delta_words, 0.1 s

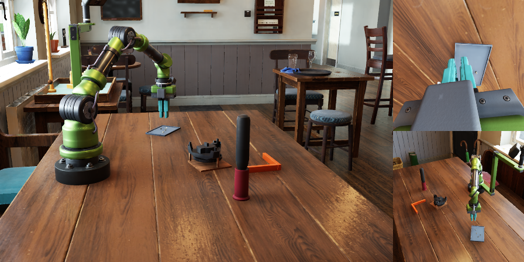R -136 397 1750, 0 100 -1, -98 0 19, 11. Camera 489, 0 26 97, 100 0 0

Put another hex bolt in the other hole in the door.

R left 10 down 29 away 19 cw 8
